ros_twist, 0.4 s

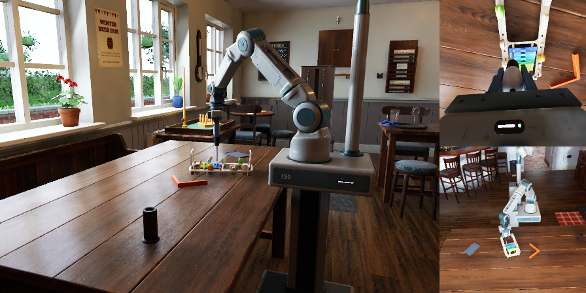R -223 -474 184, 0 0 -100, 95 31 0, 34. Base. Camera 1313 99 444, -92 -33 -19, -34 94 0

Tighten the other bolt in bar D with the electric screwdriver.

twist: {linear: {x: 0.002, y: 0.015, z: -0.013}, angular: {x: 0.00, y: 0.00, z: 0.00}}
gripper: {position: 0.000}
cmd_vel: {linear: {x: 0.000, y: 0.000}, angular: {z: 0.000}}
